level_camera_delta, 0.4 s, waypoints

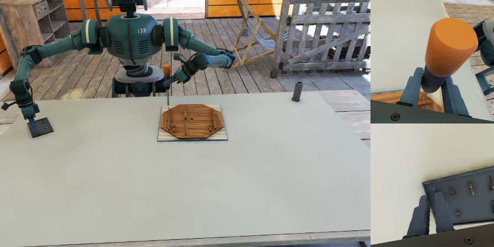R -724 757 1109, 8 99 -13, -50 16 85, 10. L -96 602 1273, -77 59 24, 30 0 96, 29. Base. Camera 793, -1 55 83, 100 1 0

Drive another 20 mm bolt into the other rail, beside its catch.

R499507500500496500500 L502503507500500500471 B500500500
